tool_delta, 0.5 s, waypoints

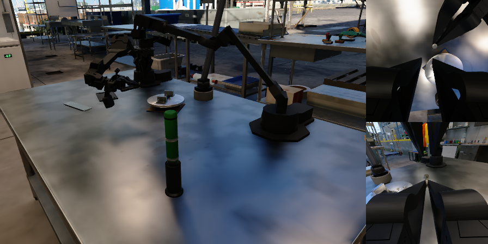R -195 295 1060, 98 16 -10, -10 -4 -99, 3. L -159 243 1057, 0 100 0, -42 0 91, 17. Camera 438, -1 40 92, 100 3 0

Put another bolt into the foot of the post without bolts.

R506501527501503504497 L500500500500500500500
